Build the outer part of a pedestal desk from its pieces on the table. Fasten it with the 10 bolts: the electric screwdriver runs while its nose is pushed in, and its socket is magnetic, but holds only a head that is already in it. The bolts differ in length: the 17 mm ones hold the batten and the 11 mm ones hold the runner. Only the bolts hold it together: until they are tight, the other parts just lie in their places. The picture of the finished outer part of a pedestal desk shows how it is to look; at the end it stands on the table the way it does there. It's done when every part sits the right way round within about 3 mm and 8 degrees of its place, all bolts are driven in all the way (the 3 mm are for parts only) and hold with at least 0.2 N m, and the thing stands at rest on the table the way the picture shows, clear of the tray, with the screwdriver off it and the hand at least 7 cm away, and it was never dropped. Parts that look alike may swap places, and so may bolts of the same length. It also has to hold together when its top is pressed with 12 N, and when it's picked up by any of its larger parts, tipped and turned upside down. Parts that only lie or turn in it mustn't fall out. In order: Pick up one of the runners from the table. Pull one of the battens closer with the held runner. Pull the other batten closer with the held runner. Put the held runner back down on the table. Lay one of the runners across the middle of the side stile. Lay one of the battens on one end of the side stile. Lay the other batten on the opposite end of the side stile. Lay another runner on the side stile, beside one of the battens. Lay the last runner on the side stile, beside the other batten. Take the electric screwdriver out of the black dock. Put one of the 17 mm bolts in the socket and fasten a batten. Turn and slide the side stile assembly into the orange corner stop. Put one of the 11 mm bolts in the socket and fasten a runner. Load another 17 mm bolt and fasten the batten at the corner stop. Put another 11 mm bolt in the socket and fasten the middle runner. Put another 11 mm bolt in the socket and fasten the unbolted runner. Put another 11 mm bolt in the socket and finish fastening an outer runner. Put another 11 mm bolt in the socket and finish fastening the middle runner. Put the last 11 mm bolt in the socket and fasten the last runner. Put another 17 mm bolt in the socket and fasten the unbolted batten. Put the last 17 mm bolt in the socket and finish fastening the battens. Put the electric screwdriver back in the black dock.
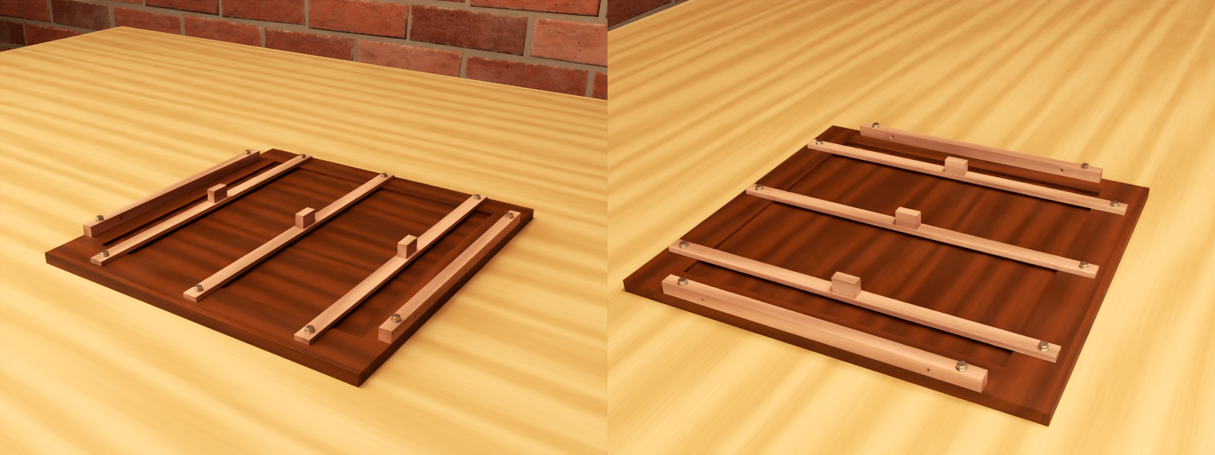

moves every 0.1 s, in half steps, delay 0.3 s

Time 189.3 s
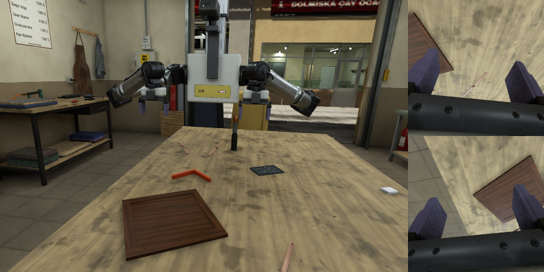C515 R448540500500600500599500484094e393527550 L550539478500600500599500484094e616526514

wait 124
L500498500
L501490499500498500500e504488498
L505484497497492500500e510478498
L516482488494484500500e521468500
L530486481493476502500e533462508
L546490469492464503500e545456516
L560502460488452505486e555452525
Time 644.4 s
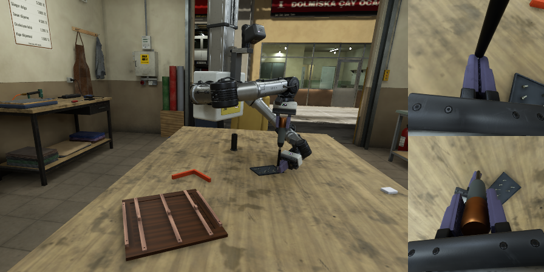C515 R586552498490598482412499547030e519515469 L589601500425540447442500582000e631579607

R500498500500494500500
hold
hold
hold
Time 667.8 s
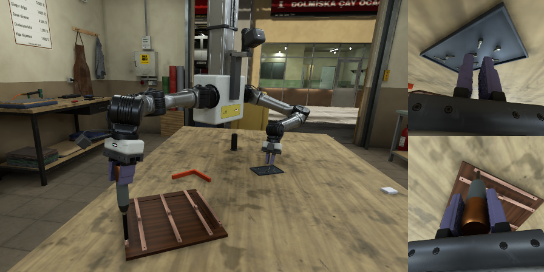C515 R447566388489598485418500557030e450525477 L588609536482593467588500452012e651554611

R500506500
hold
hold
hold
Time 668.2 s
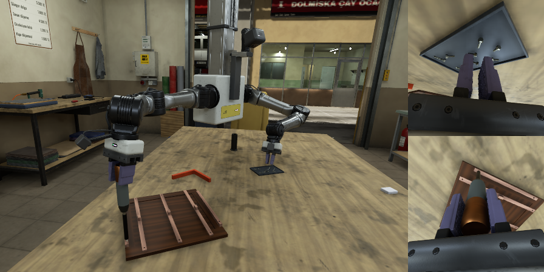C515 R447566388489598485418500557030e450525477 L588609536482593467588500452012e651554611

hold
hold
hold
hold
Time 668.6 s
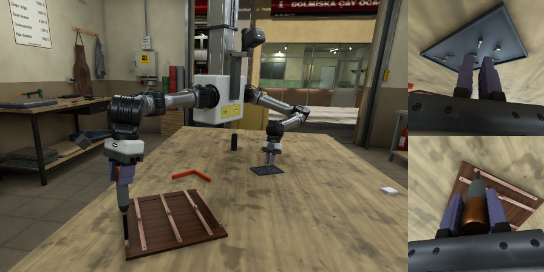C515 R447566388489598485418500557030e450525477 L588609536482593467588500452012e651554611

hold
hold
hold
hold
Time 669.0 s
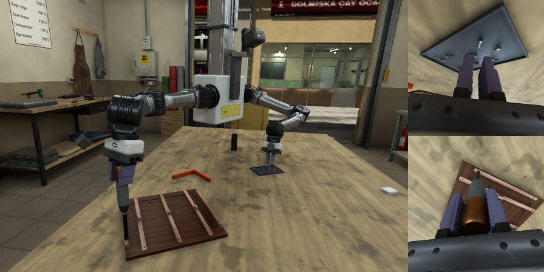C515 R447566388489598485418500557030e450525477 L588609536482593467588500452012e651554611

hold
hold
hold
hold
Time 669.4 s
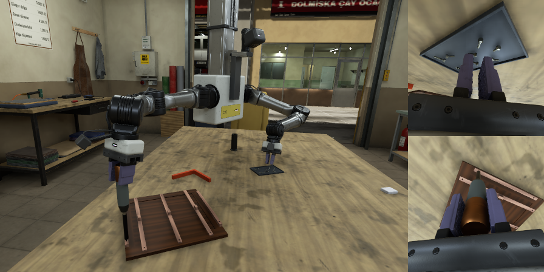C515 R447566388489598485418500557030e450525477 L588609536482593467588500452012e651554611

hold
hold
hold
hold
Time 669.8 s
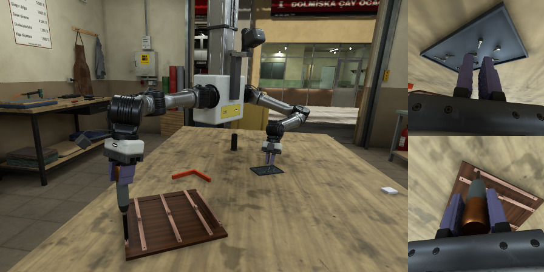C515 R447566388489598485418500557030e450525477 L588609536482593467588500452012e651554611

hold
hold
hold
hold
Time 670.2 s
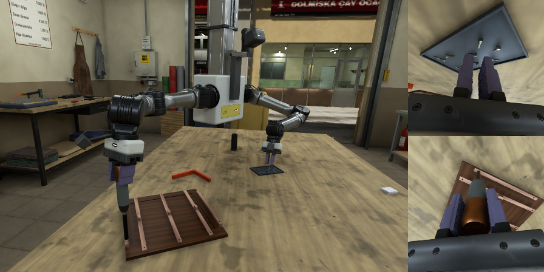C515 R447566388489598485418500557030e450525477 L588609536482593467588500452012e651554611

hold
hold
hold
hold
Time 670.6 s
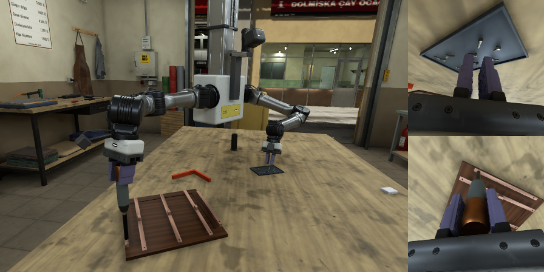C515 R447566388489598485418500557030e450525477 L588609536482593467588500452012e651554611

hold
R499502501
R499498501
R499496501
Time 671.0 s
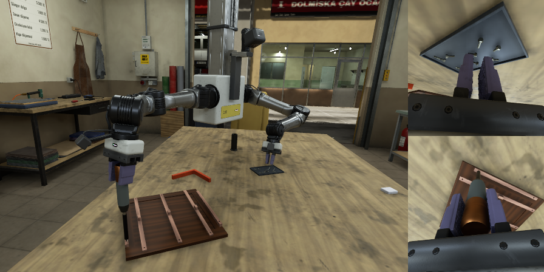C515 R447566388489598485418500557030e450525477 L588609536482593467588500452012e651554611

R499496501
hold
hold
hold
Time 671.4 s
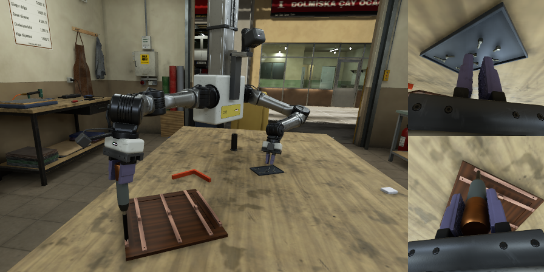C515 R447565388489598484418500557030e450525477 L588609537482593467588500452012e651554611

hold
hold
hold
hold
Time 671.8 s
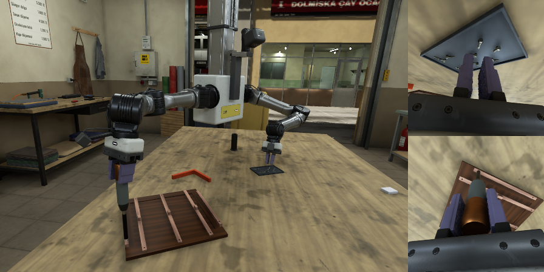C515 R447565388489598484418500557030e450525477 L588609537482593467588500452012e651554611

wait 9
R500500497
R500502497
R501502493
hold
R502502504
R501502508
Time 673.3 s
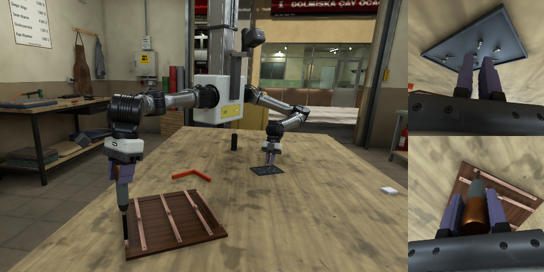C515 R447565388489598485418500557030e451525476 L588609537482593467588500452012e651554611

R497500500
R497500492
R504500498
R506500505
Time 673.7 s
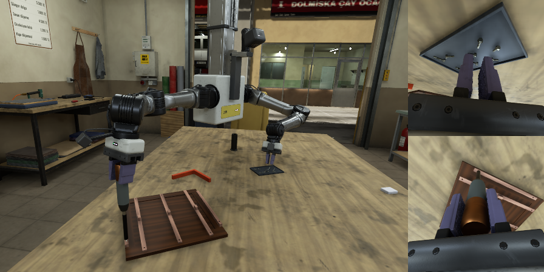C515 R447565388489598484418500557030e450525477 L588609537482593467588500452012e651554611

R497500500
R491500495
R498500496
R504500501
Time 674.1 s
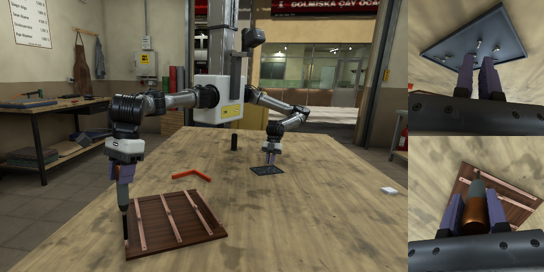C515 R447565388488598484418499557030e450525477 L588609536482593467588500452012e651554611

hold
hold
hold
hold
